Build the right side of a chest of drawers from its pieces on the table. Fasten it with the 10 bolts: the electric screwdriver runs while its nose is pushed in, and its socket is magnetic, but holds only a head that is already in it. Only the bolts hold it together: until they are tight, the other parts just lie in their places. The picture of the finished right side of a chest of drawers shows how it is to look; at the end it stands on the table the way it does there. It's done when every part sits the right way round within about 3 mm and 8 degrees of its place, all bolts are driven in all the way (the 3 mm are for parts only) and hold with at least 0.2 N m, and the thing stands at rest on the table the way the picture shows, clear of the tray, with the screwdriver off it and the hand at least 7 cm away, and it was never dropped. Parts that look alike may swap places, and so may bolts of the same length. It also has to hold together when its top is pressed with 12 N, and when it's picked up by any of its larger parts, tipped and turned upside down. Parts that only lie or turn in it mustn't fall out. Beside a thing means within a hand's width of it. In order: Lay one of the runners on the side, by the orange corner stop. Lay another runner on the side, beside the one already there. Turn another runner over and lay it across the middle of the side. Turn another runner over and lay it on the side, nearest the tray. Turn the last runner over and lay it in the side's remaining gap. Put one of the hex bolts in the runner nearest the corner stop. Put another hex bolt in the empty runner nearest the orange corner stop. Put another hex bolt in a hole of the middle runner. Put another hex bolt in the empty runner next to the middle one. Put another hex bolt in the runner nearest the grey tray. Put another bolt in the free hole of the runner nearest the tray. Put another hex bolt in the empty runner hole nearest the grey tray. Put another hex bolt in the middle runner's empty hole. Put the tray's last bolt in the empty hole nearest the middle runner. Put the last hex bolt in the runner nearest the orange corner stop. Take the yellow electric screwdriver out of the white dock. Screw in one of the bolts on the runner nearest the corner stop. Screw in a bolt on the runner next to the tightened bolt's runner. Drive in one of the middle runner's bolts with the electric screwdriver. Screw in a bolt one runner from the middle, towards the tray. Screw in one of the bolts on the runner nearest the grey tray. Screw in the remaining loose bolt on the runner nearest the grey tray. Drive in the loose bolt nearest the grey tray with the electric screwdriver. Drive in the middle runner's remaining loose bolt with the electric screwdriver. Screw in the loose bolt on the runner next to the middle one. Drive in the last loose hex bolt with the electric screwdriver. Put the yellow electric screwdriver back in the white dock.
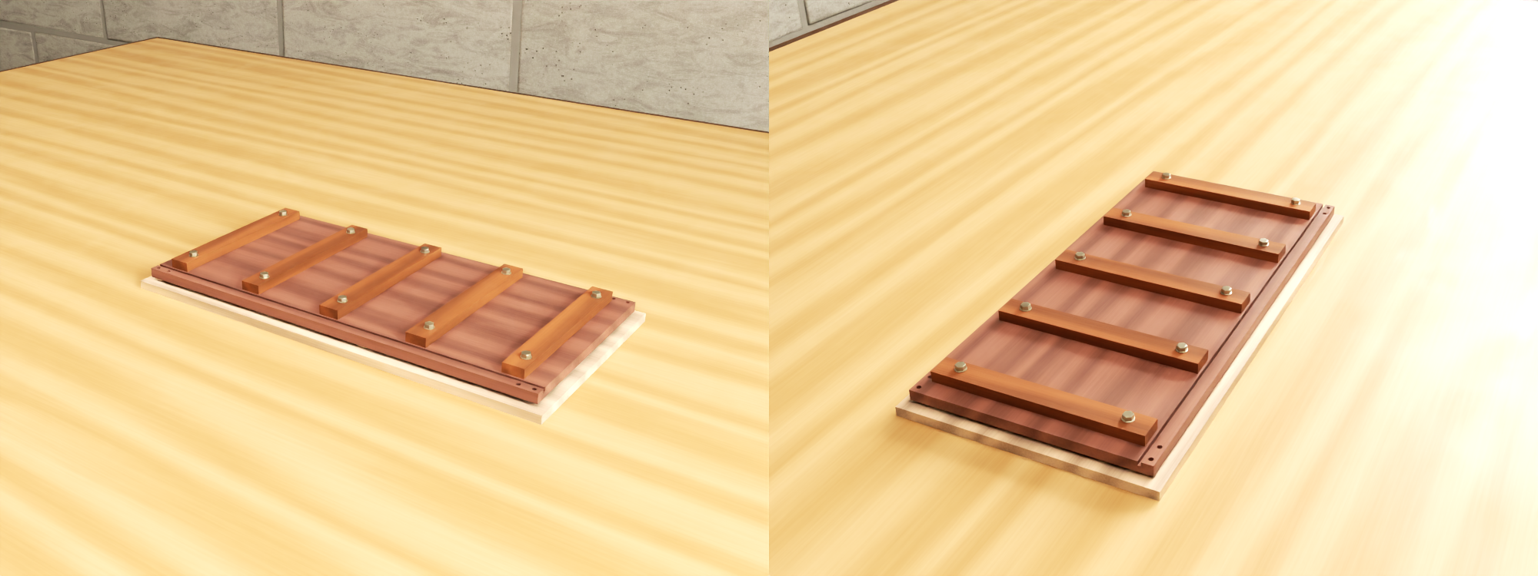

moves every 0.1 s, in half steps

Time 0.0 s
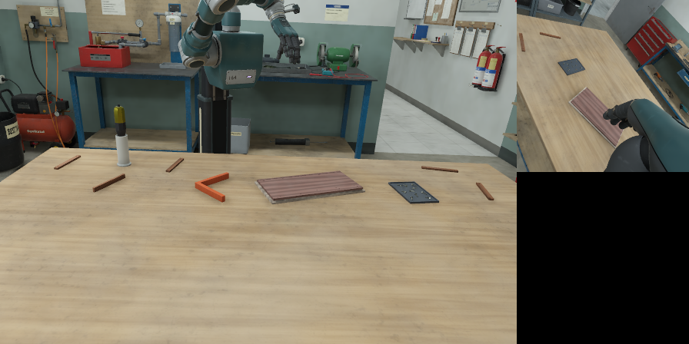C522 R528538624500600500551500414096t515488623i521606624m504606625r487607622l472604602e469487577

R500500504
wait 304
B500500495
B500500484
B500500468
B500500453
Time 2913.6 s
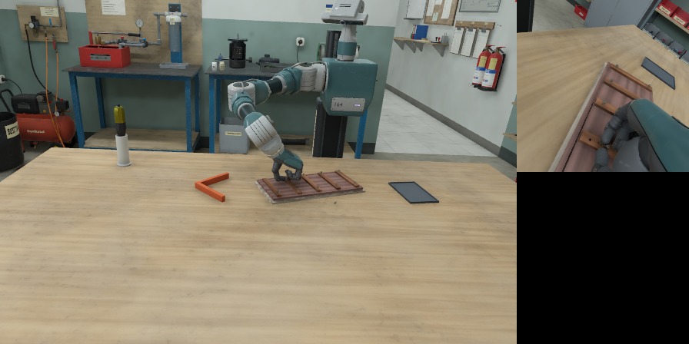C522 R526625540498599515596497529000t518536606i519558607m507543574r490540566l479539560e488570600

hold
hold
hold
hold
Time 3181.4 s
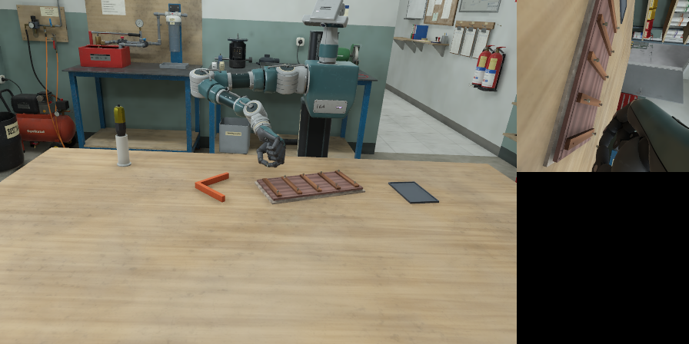C522 R511613542471562427593500463000t518539606i519552608m506544571r490541563l478540557e447566643

R509486543549500477500
R511494547553502476500
R511502547553502476500
R513508545552502474500
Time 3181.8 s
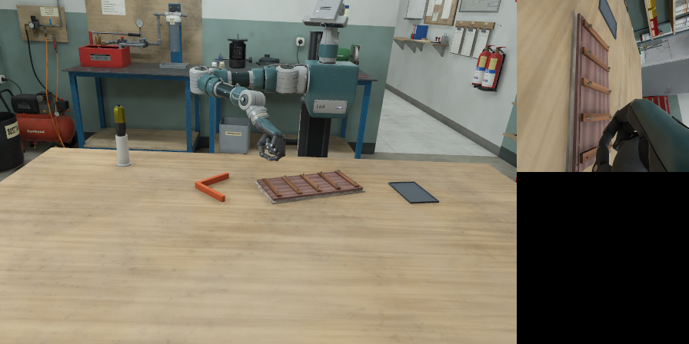C522 R512612551482586453593498462000t518539606i519552608m506544571r490541563l478540557e447564644

R513514545552502472500
R513522545552502472500
R511528545550502475500
R509538543548502475500
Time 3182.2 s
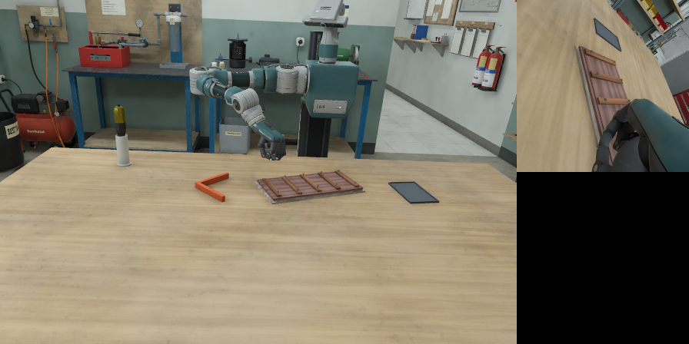C522 R515617561499599486591495460000t518539606i519552608m506544571r490541563l478540557e447565642

R509548542545502477500
R506552532535502484500
R503544520519502491500
R503528510508502495500
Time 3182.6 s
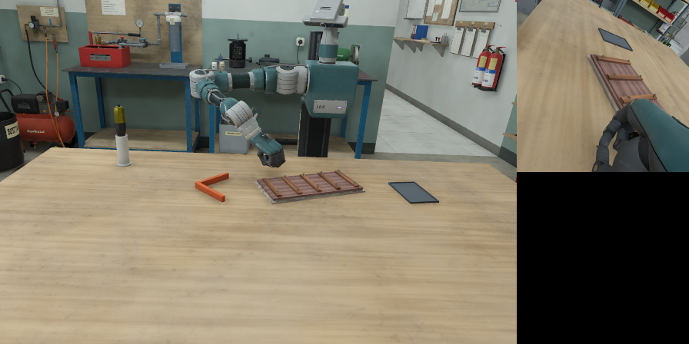C522 R516625568511599510590494458000t518539606i519552608m506544571r490541563l478540557e448567640

hold
hold
hold
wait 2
R502502502
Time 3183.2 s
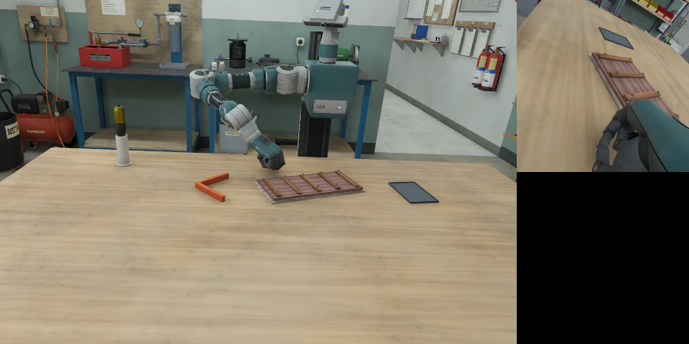C522 R517628569512599511590494457000t518539606i519552608m506544571r490541563l478540557e448567640

R502506502
R500510502
R500510500
R500508500
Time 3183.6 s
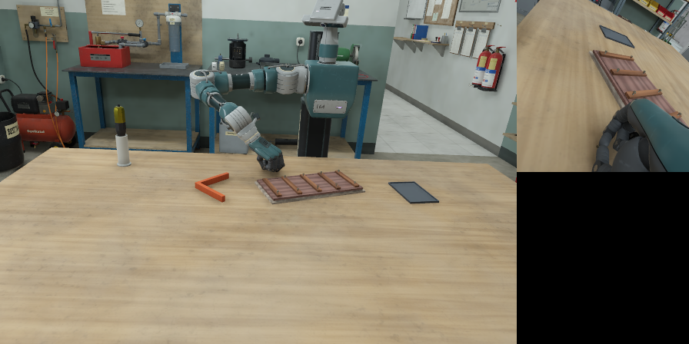C522 R516630569512599511590494457000t518539606i519552608m506544571r490541563l478540557e448567640

R502508502
R502508502
R502498502
hold
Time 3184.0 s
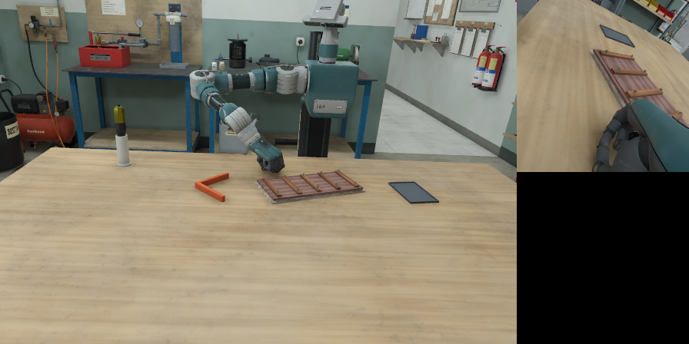C522 R516630569512599511590494457000t518539606i519552608m506544572r490541563l478540557e448568640

hold
hold
hold
hold
hold
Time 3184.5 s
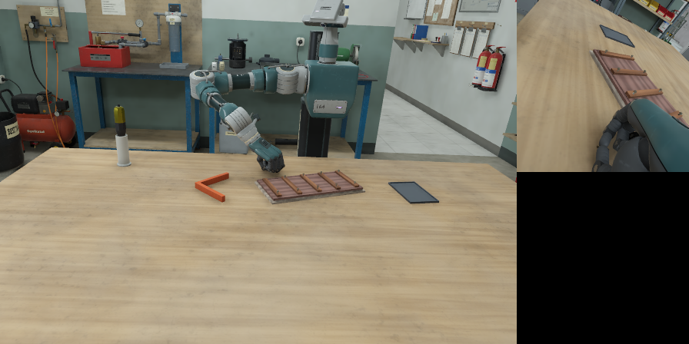C522 R516630569512599511590494457000t518539606i519552608m506544572r490541563l478540557e448568640

hold
Rt500499500i500501500
hold
Rt500497500i500503500
Rt500497500i499505500m500500501r500500501l500500501
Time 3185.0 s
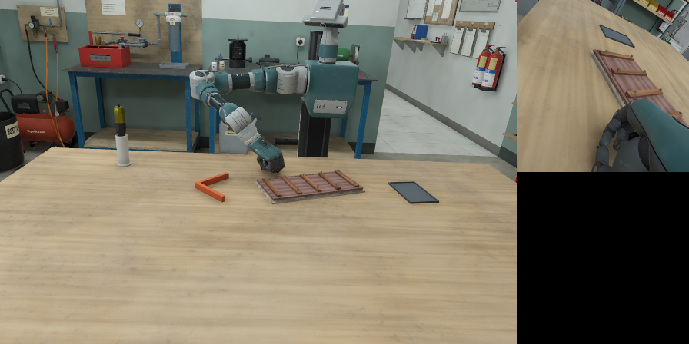C522 R516630569512599511590494457000t518538606i519554608m506544572r490541563l478540557e448568640

Rt500498500m500500502r500500502
Rl500499502
Ri500501500m500500502r500500502
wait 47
R500490496
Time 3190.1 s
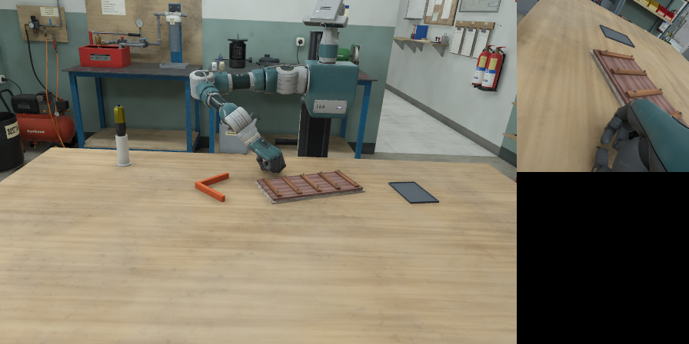C522 R516630569512599511590494457000t518536606i518558608m506544574r490541566l478539559e448568640

R495480490
R493476486
R493480486502498500500
R495488490
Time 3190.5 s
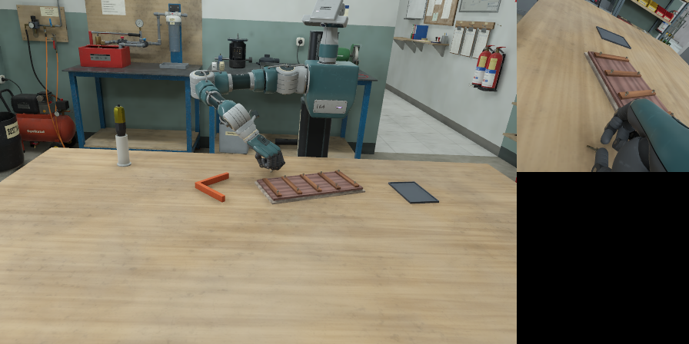C522 R515626566512599512590494457000t518536606i518558608m506544574r490541566l478539559e448567639

hold
hold
hold
hold
hold
hold
R502498502
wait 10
R502502504
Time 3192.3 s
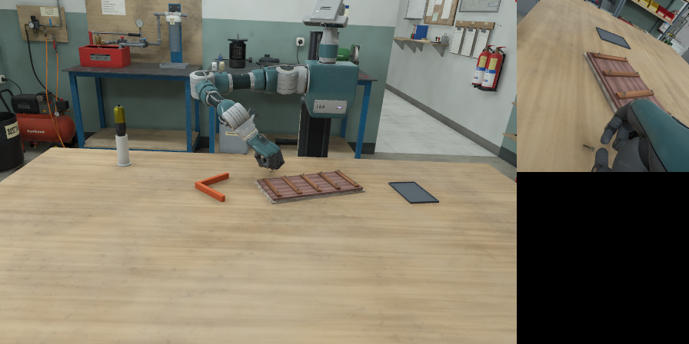C522 R515626566512599512590494458000t518536606i518558608m506544574r490541566l478539559e448568638

R505504508498502500500
R505504510
R505504512500504502500
R505506512
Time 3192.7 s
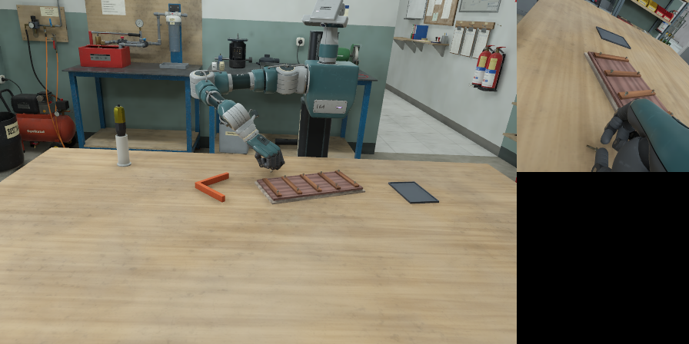C522 R515627567512599511590494457000t518536606i518558608m506544574r490541566l478539559e448567640

R507506512500502500500
R507508510
R504508506498502500500
R504510504
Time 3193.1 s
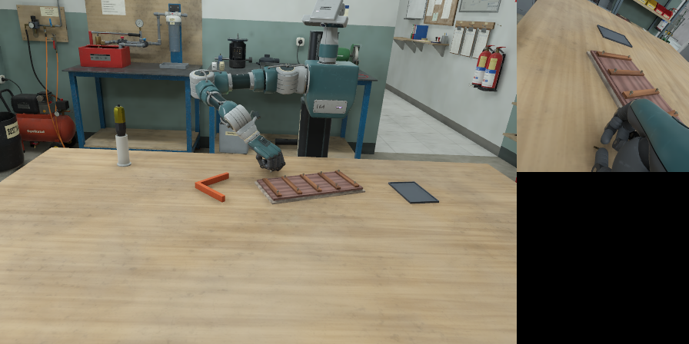C522 R516629569512599511589494455000t518536606i518558608m506544574r490541566l478539559e448567641

R502508502
R502508502
R502508500
R502508502
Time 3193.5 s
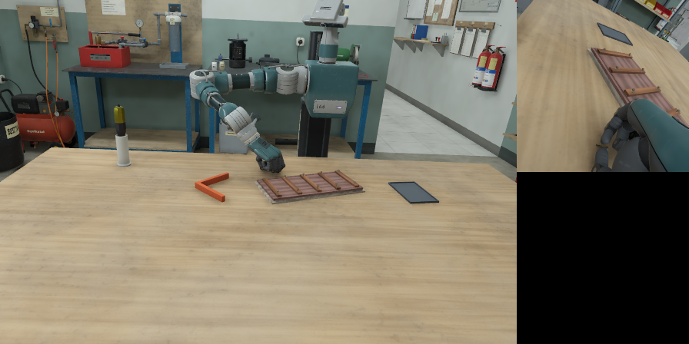C522 R516630569512599511589494455000t518536606i518558608m506544574r490541566l478539559e448568641

R502498502t500500501
R502498502
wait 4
Rt499499501
hold
R502502502i500499500
Rt500504500i501495500
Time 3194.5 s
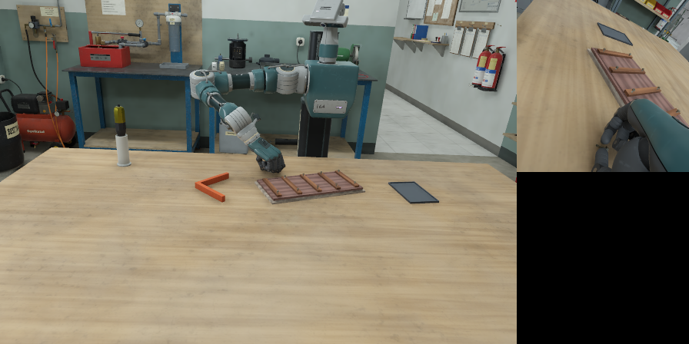C522 R516630569512599511589494455000t518536606i518557608m506544574r490541566l478539559e448568641

hold
Ri500495500
Rt500503500i500497500
Rt500499500i500499500
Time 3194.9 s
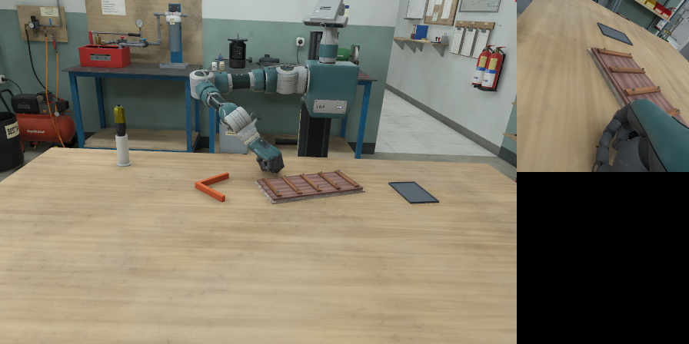C522 R516630569512599511589494455000t518540606i519553608m506544574r490541566l478539559e448568641

Rt500500499i500498498m500500498r500500498l501501499
Rm500500497r500500497l501501498
Rt500502500i500498499m500500497l501500497
Rt500502500m500500497r500500497l500500498
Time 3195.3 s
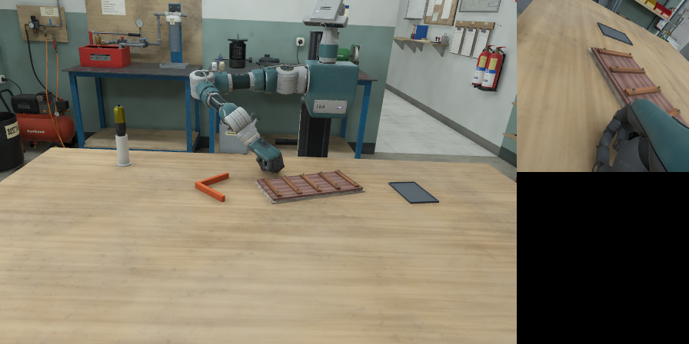C522 R516630569512599511589494455000t518539606i519552607m506544571r490541563l479539557e448568640

Rm500500497l500500498
Rr500501498
Rl500501499
Rm500500499
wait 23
Rt500502499
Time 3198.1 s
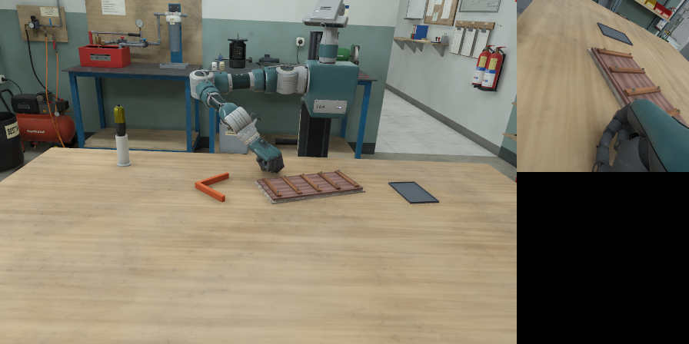C522 R516630569512599511589494455000t518539606i519552608m507544568r490541561l479540555e448568641

hold
hold
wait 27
R502498502t500501499i500499500
R502492500m500500501
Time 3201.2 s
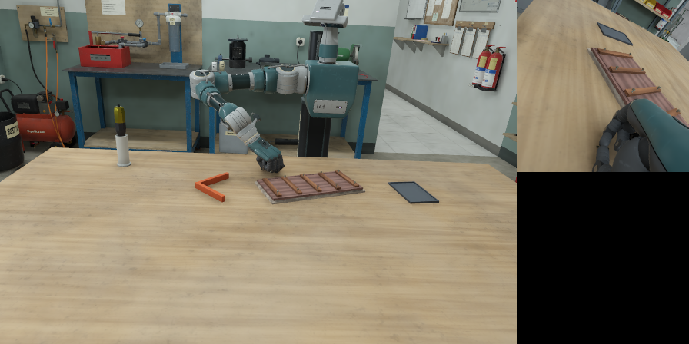C522 R516630569512599511589494455000t518539606i519552608m507544568r490541561l479540555e448568641

R502474498496500502500t500501500r500499501l500499501
R499454492488498507500m500500502
R499440480475498514500
R496436466461496521500m500500502r500500501l500500501
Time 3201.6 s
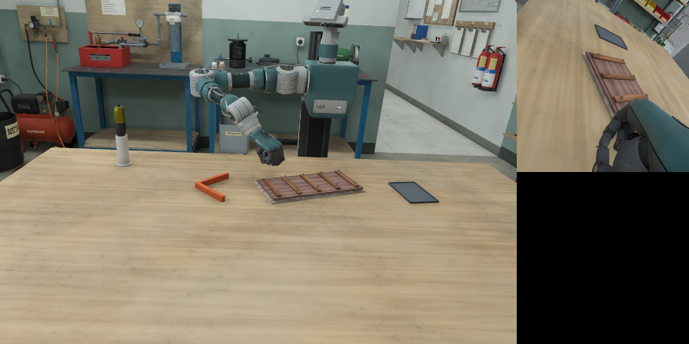C522 R515621565506600499590495456000t517539606i519552608m507544570r490540562l479539556e447566642

R495446460454496525500
R493460458450496527500r500500501
R491472458448498528500l500500501
R491478458448498528500r500500501
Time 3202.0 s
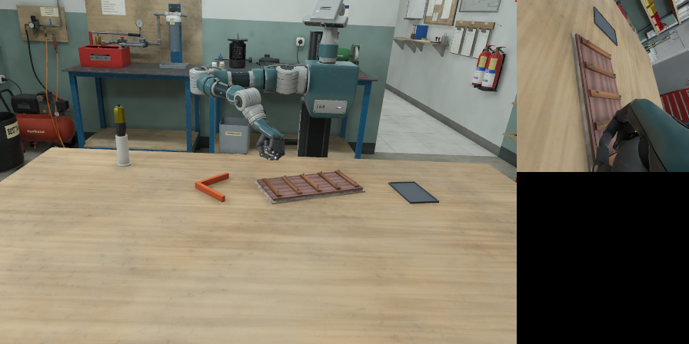C522 R512613555488593465592497460000t517539606i519552608m507544571r490541563l479540557e447565644

R493486458448498526500
R493494458448498526500
R493502460449498523500
R493510460449498523500m500500501
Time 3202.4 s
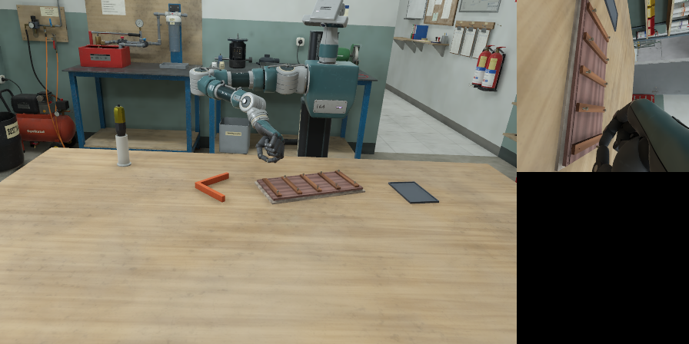C522 R510612545475572436592499462000t517539606i519552608m507544571r490541564l479540558e447565645

R493520460453498521500
R495526462457496521500
R496532470465498516500
R499536480475498512500e503532492
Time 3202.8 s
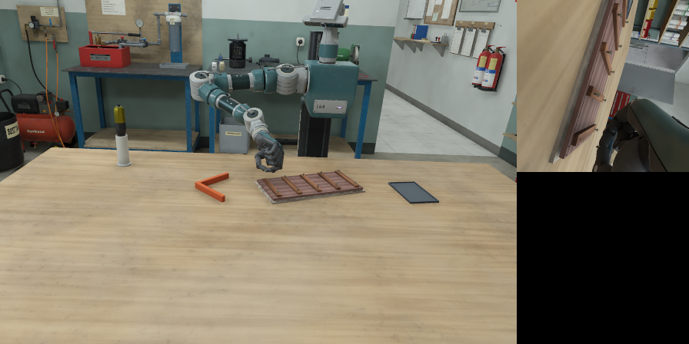C522 R509617537468549419593500463000t517539606i519552608m507544572r490541564l479540558e447569643

R501528490
R502512498494500502500
R500498500
hold
